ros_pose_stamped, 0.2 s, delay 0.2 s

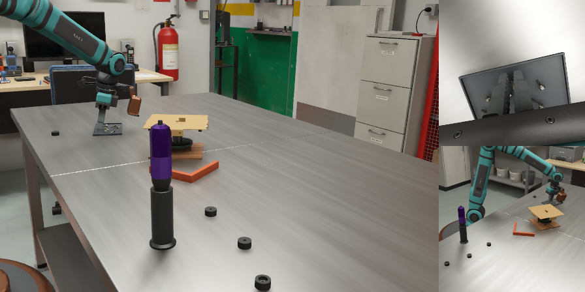R 548 357 17, -19 7 -98, 34 94 0, 8. Base. Camera 155 -1115 398, 49 82 -29, 86 -51 2
pose: {position: {x: 0.5484, y: 0.3566, z: 0.0168}, orientation: {x: -0.174, y: -0.979, z: -0.016, w: 0.102}}
gripper: {position: 0.0080}
base: {forward: 0.0000, left: 0.0000, turn_left: 0.000}

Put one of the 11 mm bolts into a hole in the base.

pose: {position: {x: 0.5483, y: 0.3564, z: 0.0164}, orientation: {x: -0.169, y: -0.980, z: -0.019, w: 0.103}}
gripper: {position: 0.0201}
